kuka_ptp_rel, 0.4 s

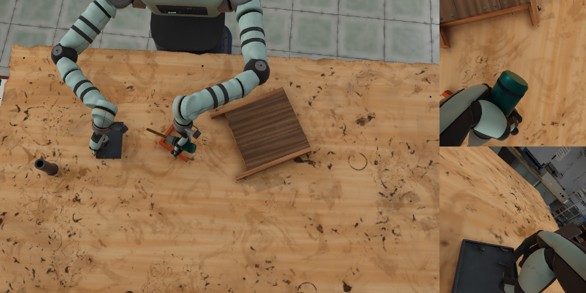R joints 82 60 -50 91 80 -111 116, 687 -283 19, 0 2 -100, 80 -60 -1, 3, tips 15 28 91, 15 51 92, 5 37 62. L joints 108 38 -59 74 -138 96 -6, 730 12 150, 78 -48 -41, 29 -31 91, 0, tips 10 -43 99, 16 -42 102, 4 -31 97. Torso joints 82. Base. Camera 1034 174 1466, -25 -1 -97, -5 100 1

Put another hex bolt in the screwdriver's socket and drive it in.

R: PTP_REL {A1 -0.88, A2 -1.80, A3 -0.63, A4 -2.51, A5 -2.96, A6 2.61, A7 -1.86}
R: GRIP(3.2)
L: PTP_REL {A1 -0.01, A2 0.03, A3 0.00, A4 0.05, A5 0.00, A6 0.01, A7 0.02}
L: SET_index({index_x 0.0, index_y 1.7, index_z -1.1})
